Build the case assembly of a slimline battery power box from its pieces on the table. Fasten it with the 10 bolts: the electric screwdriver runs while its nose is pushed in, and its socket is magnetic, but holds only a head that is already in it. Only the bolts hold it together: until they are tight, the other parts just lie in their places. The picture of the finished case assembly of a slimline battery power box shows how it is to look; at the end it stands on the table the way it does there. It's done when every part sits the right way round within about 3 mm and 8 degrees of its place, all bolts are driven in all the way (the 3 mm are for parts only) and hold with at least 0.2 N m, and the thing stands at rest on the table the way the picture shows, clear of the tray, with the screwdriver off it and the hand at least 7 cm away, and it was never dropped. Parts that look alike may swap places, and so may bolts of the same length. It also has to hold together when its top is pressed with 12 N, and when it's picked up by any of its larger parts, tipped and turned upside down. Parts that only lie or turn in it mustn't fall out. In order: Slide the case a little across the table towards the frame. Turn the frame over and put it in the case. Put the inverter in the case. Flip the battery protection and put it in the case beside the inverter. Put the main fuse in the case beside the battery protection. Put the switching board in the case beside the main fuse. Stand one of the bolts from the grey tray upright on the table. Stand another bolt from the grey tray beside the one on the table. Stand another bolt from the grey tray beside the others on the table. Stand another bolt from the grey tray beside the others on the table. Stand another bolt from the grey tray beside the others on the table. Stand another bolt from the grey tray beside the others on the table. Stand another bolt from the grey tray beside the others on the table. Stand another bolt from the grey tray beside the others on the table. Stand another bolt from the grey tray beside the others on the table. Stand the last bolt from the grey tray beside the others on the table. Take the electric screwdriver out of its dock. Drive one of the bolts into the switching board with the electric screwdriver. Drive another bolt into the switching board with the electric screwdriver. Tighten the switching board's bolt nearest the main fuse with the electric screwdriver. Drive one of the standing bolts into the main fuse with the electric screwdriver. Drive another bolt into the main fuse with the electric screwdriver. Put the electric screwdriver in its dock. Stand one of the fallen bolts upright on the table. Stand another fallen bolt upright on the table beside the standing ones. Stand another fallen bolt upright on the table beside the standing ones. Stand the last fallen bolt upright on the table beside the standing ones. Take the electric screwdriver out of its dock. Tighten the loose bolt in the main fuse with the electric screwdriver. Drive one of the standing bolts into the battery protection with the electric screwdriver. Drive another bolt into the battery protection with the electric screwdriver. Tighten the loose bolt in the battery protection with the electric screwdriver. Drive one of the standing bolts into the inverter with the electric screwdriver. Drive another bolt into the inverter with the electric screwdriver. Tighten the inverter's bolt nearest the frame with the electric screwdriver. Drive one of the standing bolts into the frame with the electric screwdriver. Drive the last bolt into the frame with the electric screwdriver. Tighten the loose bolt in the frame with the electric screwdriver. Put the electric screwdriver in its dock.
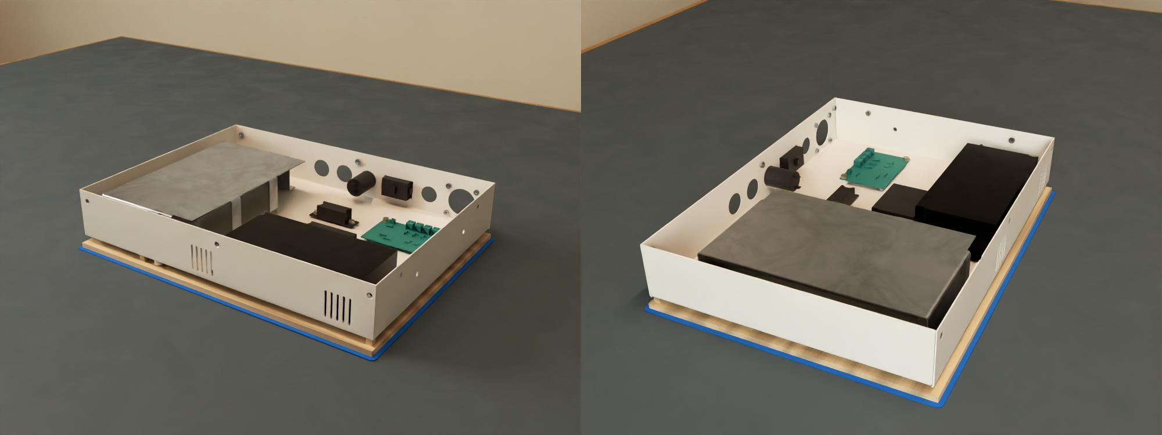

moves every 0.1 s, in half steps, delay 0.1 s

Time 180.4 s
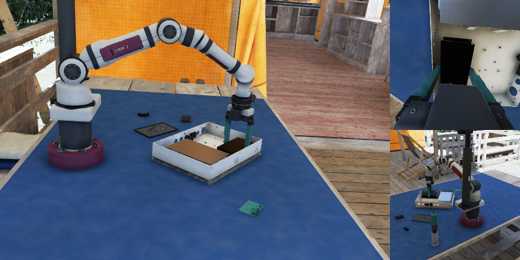C521 R545630563500600499421501561069

R500504500
R504494498
R500480500
R500462500
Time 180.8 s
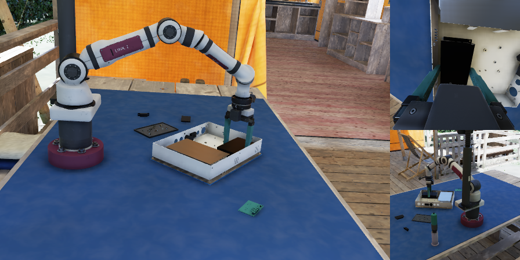C521 R545630563500600499420501561073

R500452500
R498452501500494500500
R496454502500482500487
R494462505500466500500
